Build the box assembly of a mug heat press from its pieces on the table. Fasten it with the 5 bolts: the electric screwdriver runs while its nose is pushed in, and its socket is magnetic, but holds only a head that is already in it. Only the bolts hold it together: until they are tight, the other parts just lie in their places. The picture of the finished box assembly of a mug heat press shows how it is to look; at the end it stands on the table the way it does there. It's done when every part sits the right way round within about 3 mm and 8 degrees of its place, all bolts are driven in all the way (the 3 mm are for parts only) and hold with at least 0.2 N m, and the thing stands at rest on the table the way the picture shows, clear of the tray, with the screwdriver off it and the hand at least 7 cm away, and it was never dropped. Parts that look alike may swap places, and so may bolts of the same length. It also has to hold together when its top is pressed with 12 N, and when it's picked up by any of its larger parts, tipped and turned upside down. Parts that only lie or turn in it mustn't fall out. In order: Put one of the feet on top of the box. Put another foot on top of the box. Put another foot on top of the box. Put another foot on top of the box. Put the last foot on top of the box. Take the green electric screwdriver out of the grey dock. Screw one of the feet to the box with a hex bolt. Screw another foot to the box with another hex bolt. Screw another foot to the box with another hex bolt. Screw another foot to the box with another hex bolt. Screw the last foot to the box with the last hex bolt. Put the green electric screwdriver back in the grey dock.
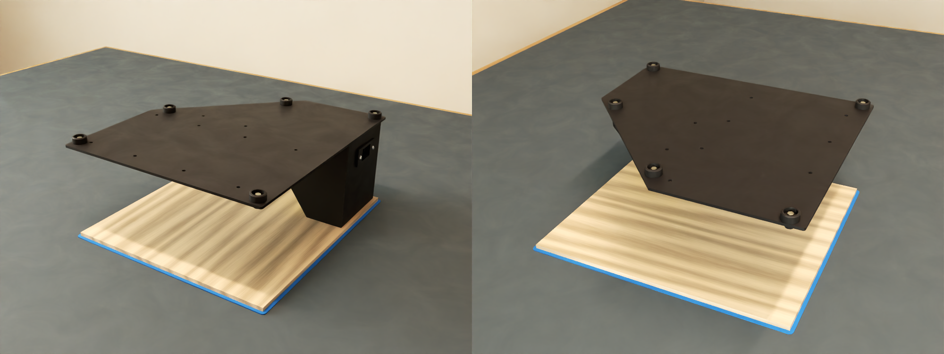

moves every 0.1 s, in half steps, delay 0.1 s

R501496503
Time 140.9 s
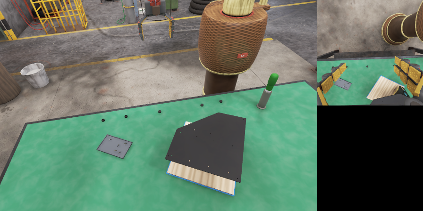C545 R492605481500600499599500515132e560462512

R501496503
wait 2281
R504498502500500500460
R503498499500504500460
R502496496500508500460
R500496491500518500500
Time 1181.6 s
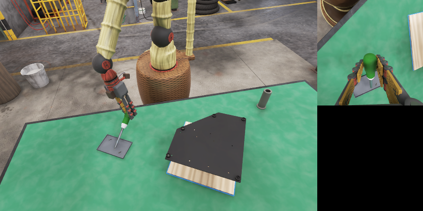C545 R454666410524596488579474445035e478526479

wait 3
R501492503
R503486504
R502474505502492501500
R501460510504484500500
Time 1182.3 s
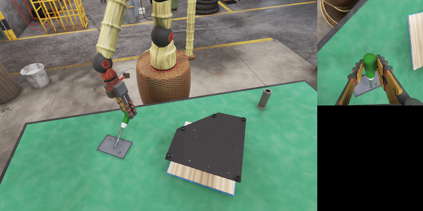C545 R454664411524597489580474446035e478525480

R500448512510472499500
R505442512514460499500
R507440508518452501500
R510438503520448502500
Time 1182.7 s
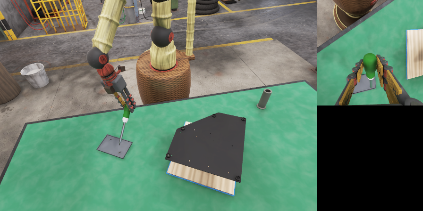C545 R454654412525597505591478466035e480523479

R513438498519446503500
R516440495518444505500
R519442490519444506500
R523442483519444508500
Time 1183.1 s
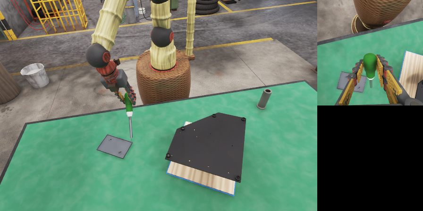C545 R457642411516595526599483500035e483522474

R528444479518444510500
R531444476515446510500
R538444473515446510500
R546444470514446512500
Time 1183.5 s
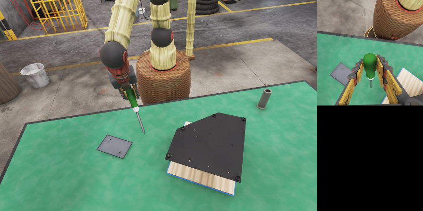C545 R464632405496592540593488536035e489522468

R553446470513446514500
R557448467511446513500
R561448467510446515500
R568450467509444516500
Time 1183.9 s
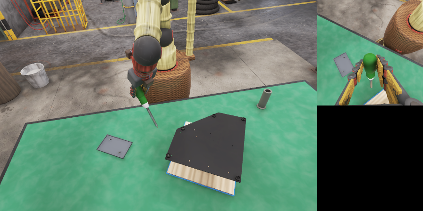C545 R475622398470586542573492568035e499522466

R575452470508444515500
R579452472506446515500
R581454476505446516500
R584462480504446518500
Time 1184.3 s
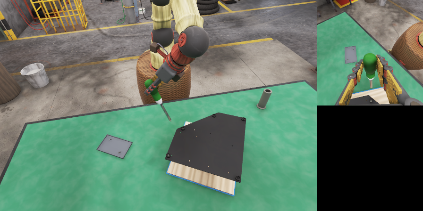C545 R492613391446579529542495591035e509521468

R587470482502446517500
R588476484500446516500
R590480490499444515500
R591484495499444515500
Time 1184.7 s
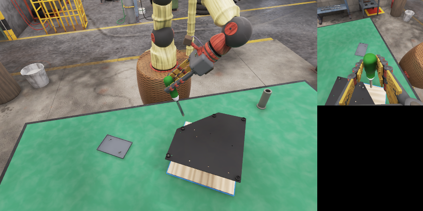C545 R511608388429570505505498600035e518520473

R593486501496444516500
R594490503496446516500
R595492506494446515500
R594494512494446515500
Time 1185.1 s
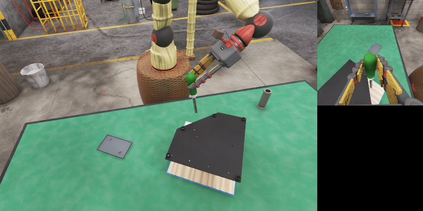C545 R531607388425561474467499594035e524519481

R592492516491444513500
R590492519492446511500
R580496521493452510500
R565504519493462508500
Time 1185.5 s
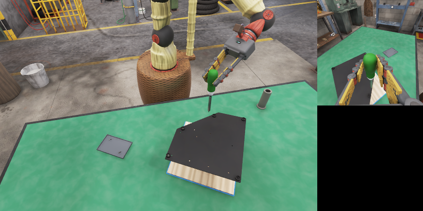C545 R550606392435551444435500576035e526518490

R542510514494474506500
R521518507496484503500
R505518503
R499516502
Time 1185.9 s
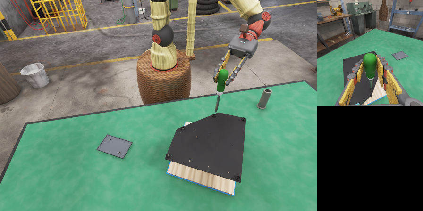C545 R557610394442548434425500566035e527518492

R498508504
R498504504
R496500503
hold
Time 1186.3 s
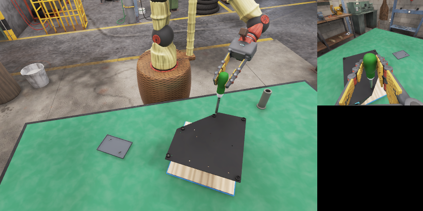C545 R557612394442548434425500566035e527519492

hold
hold
hold
hold
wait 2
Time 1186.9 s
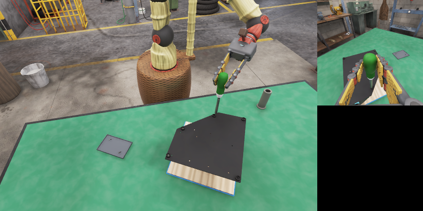C545 R557612394442548434425500566035e527519492

hold
hold
hold
hold
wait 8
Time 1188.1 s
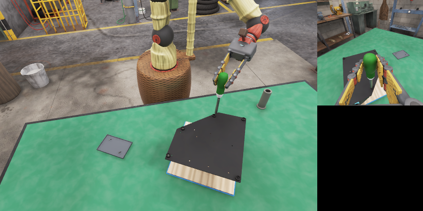C545 R557612394442548434425500566035e527519492

hold
hold
hold
hold
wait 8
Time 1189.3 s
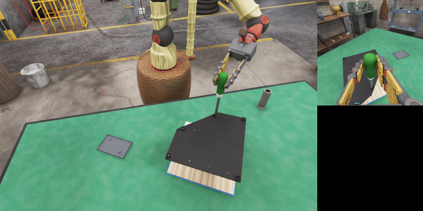C545 R557612394442548434425500566035e527519492

hold
hold
hold
hold
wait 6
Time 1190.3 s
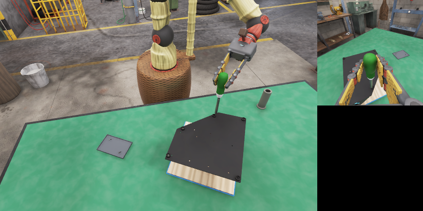C545 R557612394442548434425500566035e527519492

hold
hold
hold
hold
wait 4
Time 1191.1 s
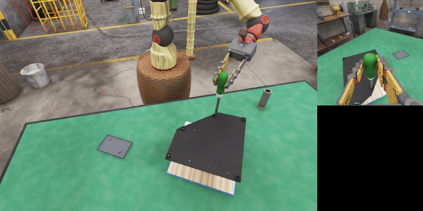C545 R557612394442548434425500566035e527519492

hold
hold
hold
hold
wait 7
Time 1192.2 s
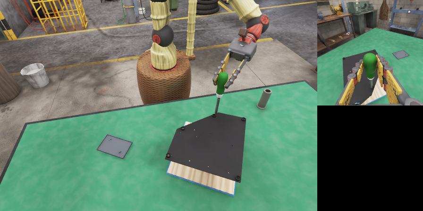C545 R557612394442548434425500566035e527519492

hold
hold
hold
hold
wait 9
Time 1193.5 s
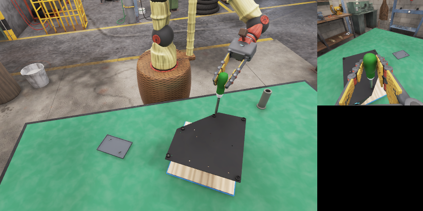C545 R557612394442548434425500566035e527519492

hold
hold
hold
hold
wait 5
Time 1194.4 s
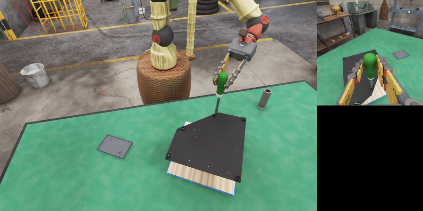C545 R557612394442548434425500566035e527519492

hold
hold
hold
hold
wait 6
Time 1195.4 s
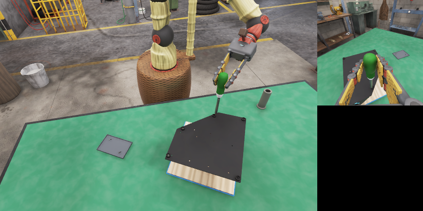C545 R557612394442548434425500566035e527519492

hold
hold
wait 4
R495498502
R492500502
